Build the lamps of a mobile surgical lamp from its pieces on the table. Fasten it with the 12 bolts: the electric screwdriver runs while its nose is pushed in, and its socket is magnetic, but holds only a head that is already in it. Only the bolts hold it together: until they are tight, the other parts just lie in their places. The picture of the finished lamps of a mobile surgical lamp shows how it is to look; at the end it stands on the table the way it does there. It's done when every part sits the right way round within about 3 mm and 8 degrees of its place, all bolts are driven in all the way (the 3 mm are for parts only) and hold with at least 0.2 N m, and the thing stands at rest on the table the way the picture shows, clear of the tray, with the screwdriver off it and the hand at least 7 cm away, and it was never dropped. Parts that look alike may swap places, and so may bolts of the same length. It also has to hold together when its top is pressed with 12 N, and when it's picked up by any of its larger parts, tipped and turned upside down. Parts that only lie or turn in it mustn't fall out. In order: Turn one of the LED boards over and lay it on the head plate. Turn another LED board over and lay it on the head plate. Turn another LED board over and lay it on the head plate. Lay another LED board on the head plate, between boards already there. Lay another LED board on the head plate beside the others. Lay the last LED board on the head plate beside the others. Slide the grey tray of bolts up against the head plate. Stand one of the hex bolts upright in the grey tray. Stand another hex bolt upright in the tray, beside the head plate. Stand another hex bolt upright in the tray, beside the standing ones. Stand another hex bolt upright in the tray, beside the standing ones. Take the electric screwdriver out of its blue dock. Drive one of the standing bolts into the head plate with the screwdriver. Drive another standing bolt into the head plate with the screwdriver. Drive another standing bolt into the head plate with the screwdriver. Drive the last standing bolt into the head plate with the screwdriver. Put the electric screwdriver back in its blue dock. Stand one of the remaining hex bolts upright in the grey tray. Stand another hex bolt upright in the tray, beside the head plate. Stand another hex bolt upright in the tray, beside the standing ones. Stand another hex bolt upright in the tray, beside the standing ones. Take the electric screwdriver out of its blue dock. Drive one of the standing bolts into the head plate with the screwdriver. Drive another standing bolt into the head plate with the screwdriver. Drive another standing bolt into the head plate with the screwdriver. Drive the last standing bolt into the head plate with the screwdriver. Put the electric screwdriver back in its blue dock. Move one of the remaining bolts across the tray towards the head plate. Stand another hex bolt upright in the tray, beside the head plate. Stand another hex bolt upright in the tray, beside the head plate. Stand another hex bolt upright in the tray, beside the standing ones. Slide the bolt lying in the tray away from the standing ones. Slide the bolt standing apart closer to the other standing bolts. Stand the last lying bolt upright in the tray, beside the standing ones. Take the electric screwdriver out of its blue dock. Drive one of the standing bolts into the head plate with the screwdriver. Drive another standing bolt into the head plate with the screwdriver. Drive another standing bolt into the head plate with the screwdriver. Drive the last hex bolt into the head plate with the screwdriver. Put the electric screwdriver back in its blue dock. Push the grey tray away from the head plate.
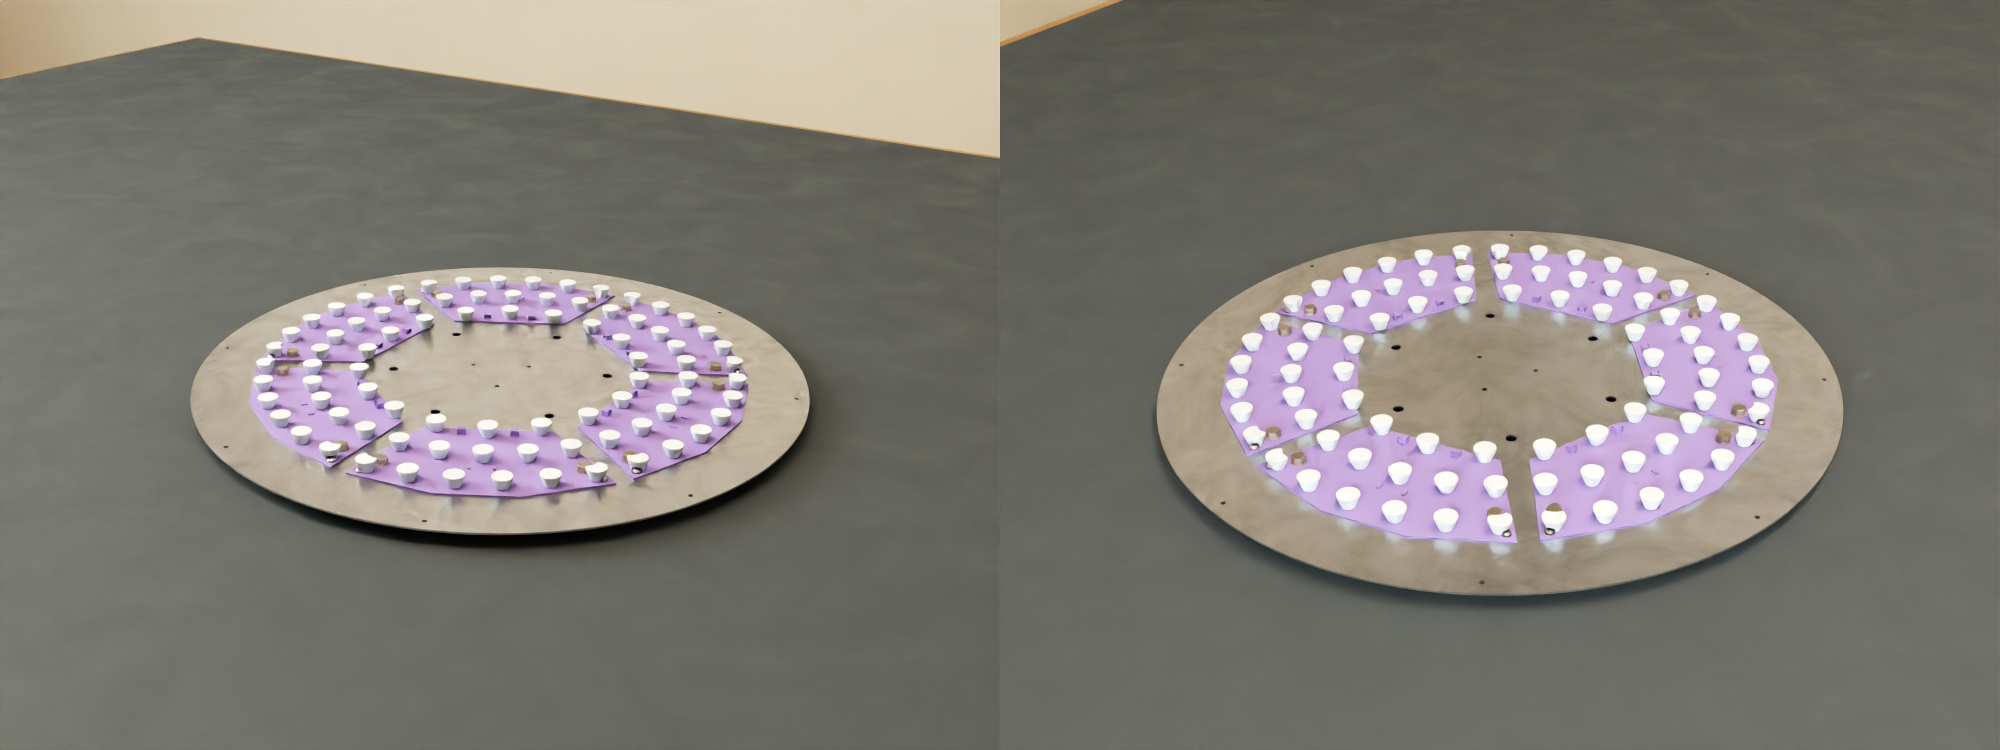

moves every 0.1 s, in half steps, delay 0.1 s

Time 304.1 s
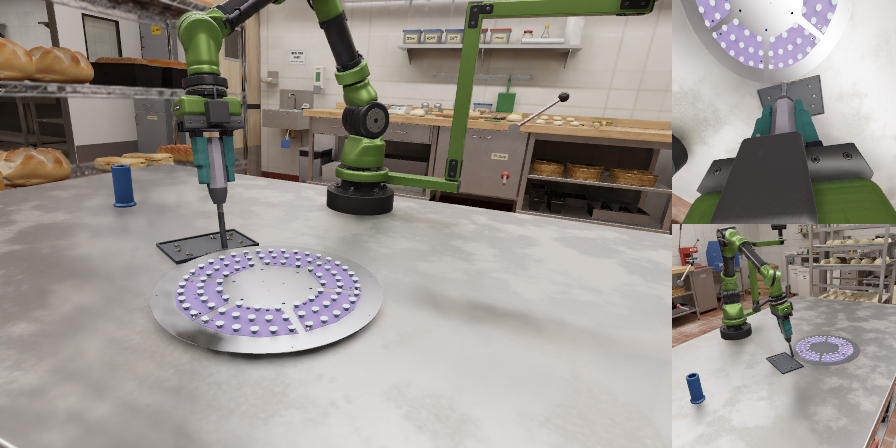C518 R451535412512598484420500440030e487443476

hold
hold
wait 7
R502500499
R503500497500498500500
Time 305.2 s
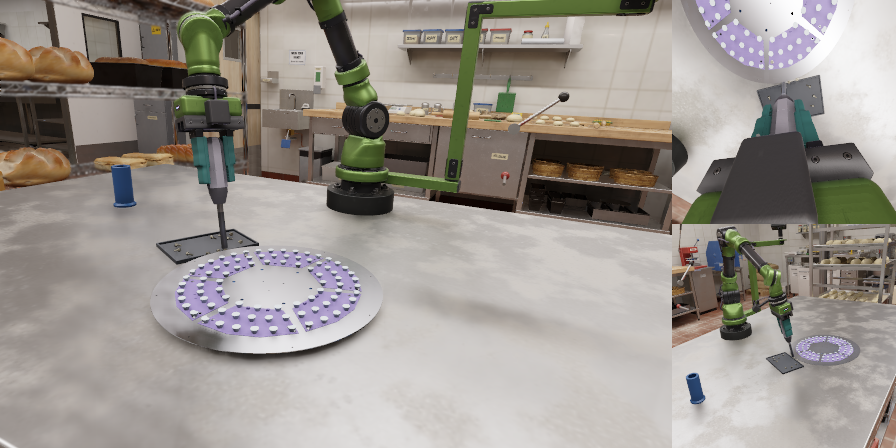C518 R451535412512598484420500440030e487443476

R501500498
R498502499
R496502499
R496502501
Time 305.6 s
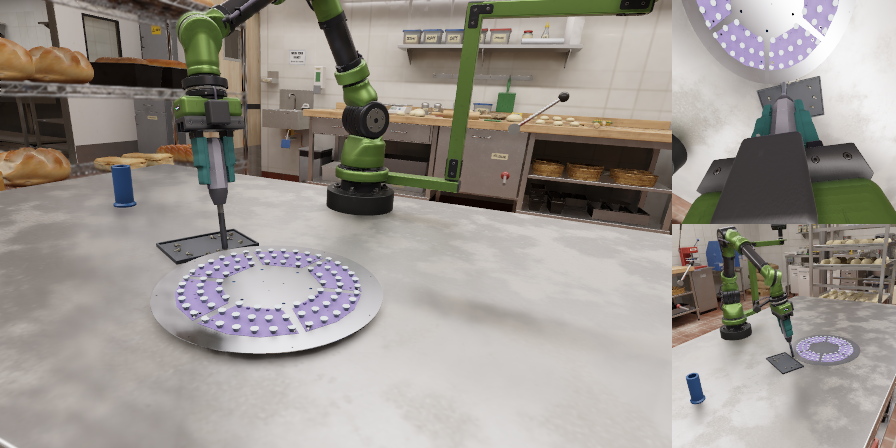C518 R451535412513598484421500439030e486443475

R497502503
R499502504
R502502506
R503500505
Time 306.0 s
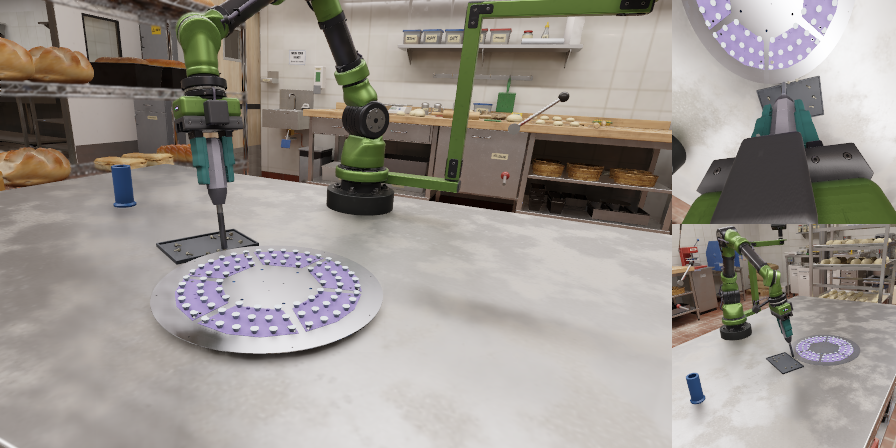C518 R451536412513598483421500439030e486443476

R505500503
R504500499
R503500497
R501500496
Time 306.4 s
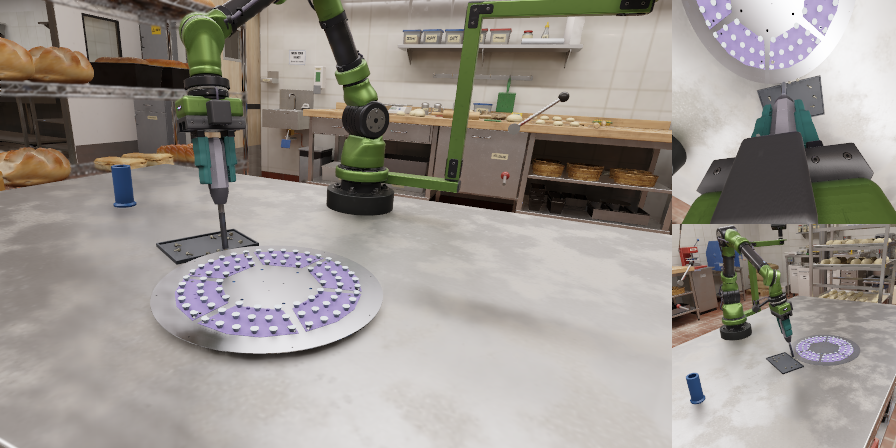C518 R452535412512598483421499439030e487442476

R499500496
R497502497
R498502499
R499500502
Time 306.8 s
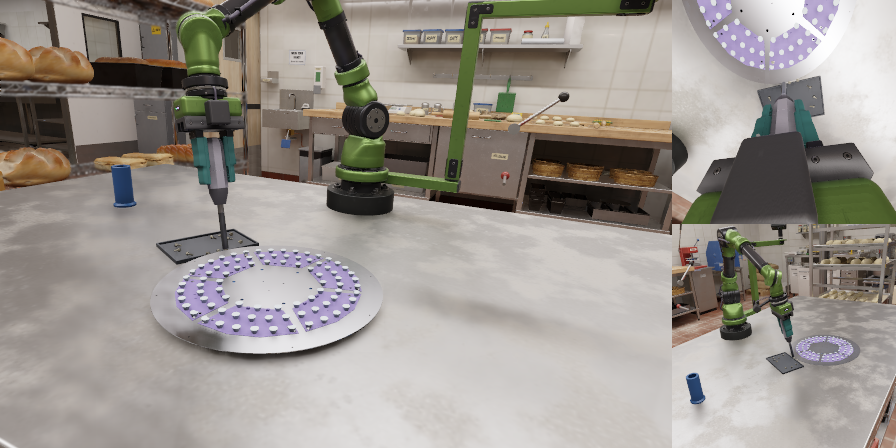C518 R451536412513598485421501439030e486443475

hold
hold
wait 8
R500506500
R502512499
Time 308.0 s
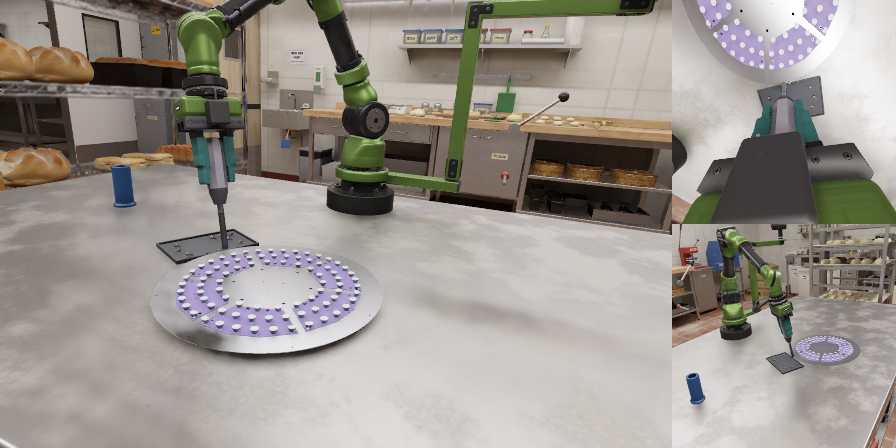C518 R451536412513598484421500439030e487443476

hold
R502508499
hold
R502506501
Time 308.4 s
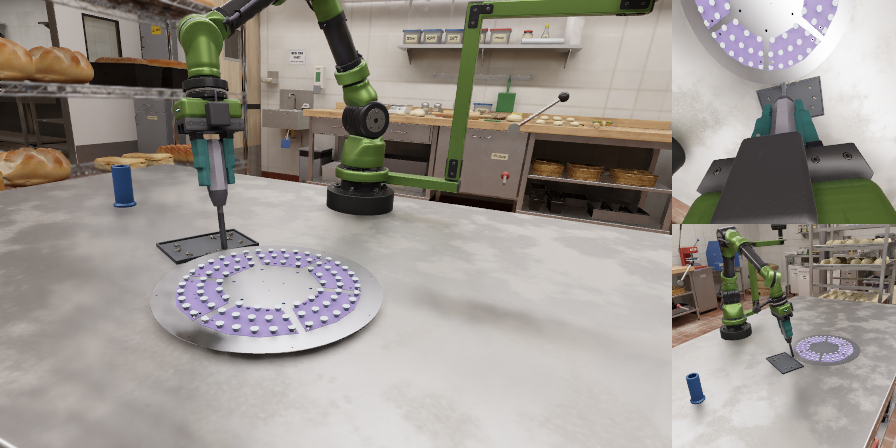C518 R451536412512598483421499439030e486443476

R501494504
R499478502
R501468498
R506464490
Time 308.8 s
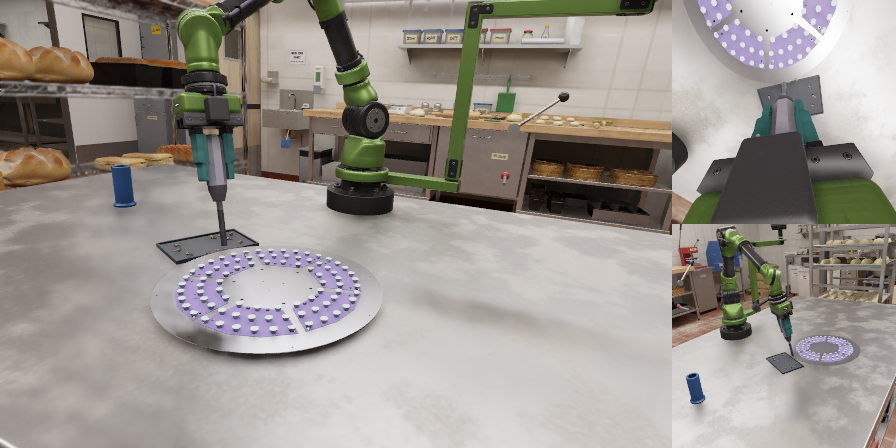C518 R451533412512598484421500439030e487442476

R506476492
R503490497499500498500
hold
hold
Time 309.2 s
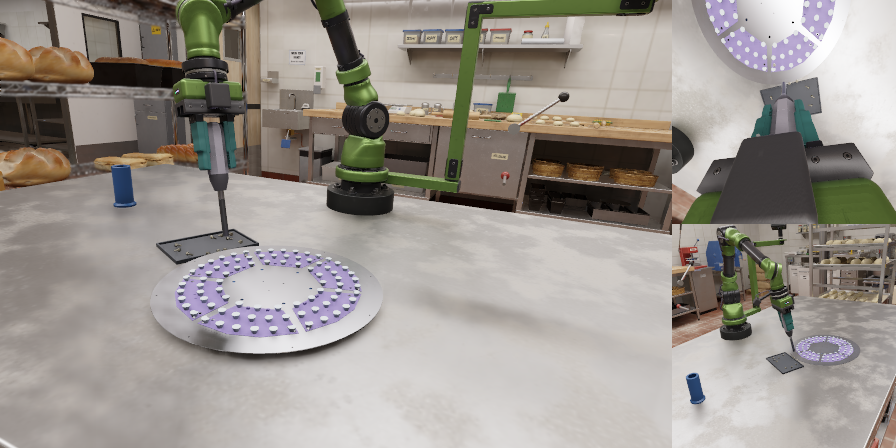C518 R452529411513598484421500439030e489442476

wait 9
R499502502
R497506505
R496508507
R496508507
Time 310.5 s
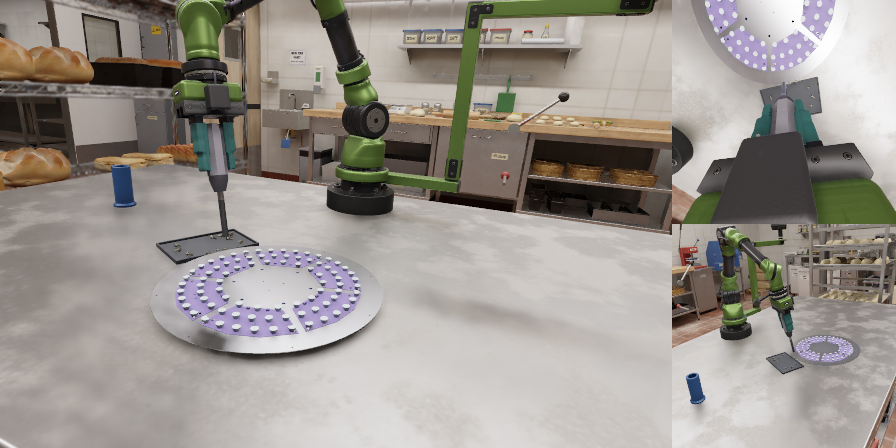C518 R452530411513598484421500439030e488442476

R496508507
R497508505
R499508502
R500510500
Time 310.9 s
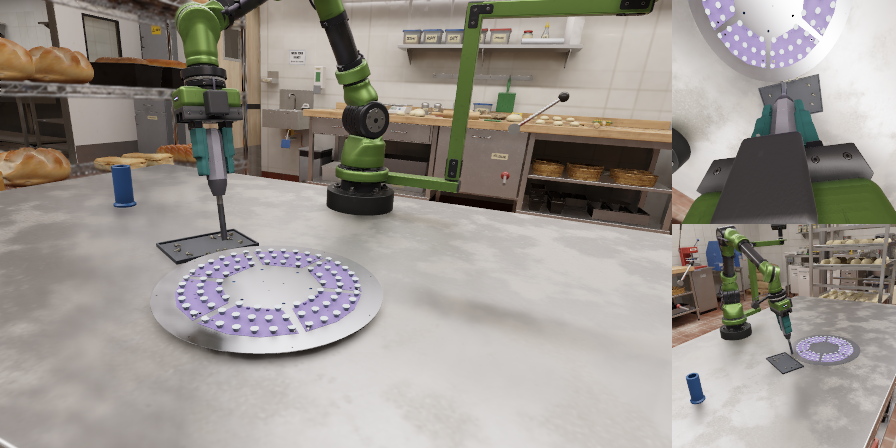C518 R451532413513598484421500439030e488442477

R501510498
R501508498
R501506498
R501504498
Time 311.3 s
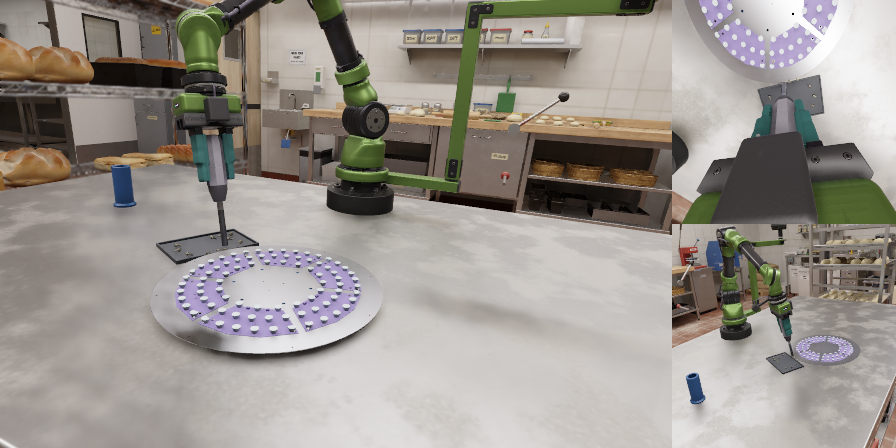C518 R451535413513598484421501439030e487443476

R502502499
R502502499
R502504499
R500498500
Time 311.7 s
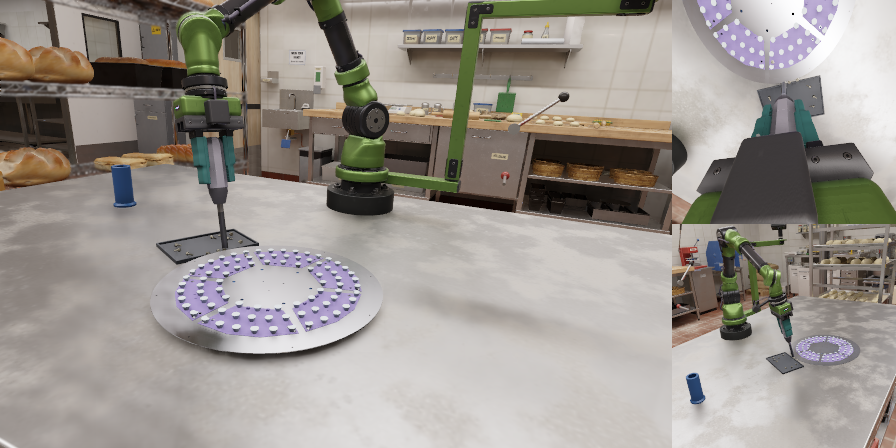C518 R451535412513598484421500439030e486443476

hold
hold
hold
hold
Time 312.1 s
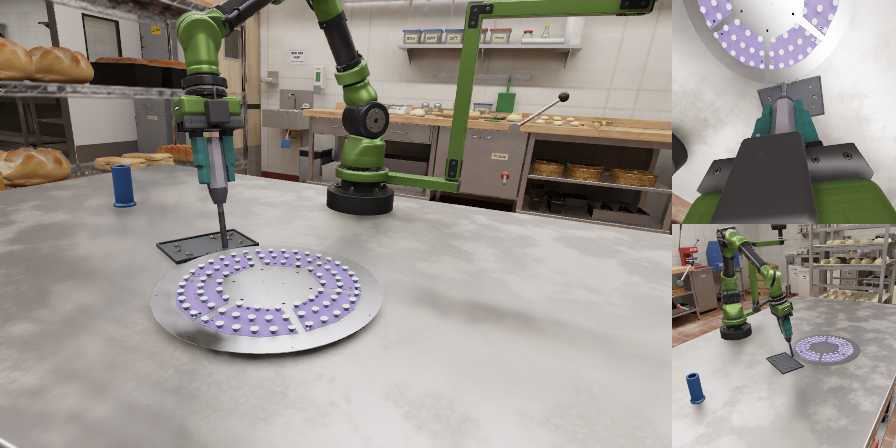C518 R451535412513598484421500439030e486443476

hold
hold
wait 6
R496500499
R493502498
